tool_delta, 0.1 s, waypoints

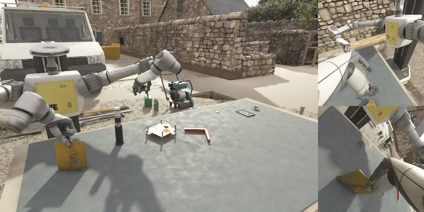R -383 430 740, 41 90 -12, 4 12 99, 0, tips 17 42 133, 18 54 135, 7 49 68, -11 47 60. L -103 299 1074, -15 92 37, 88 -4 46, 31, tips 13 -18 134, 16 -84 135, 7 -47 80, -11 -44 71. Base. Camera 549, 0 33 94, 100 1 0

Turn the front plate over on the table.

R502531503519499491501t502517494i502485493m500500500r500500500 L501500500500500500499t500500500i500500500m500500500r500500499 B500499500
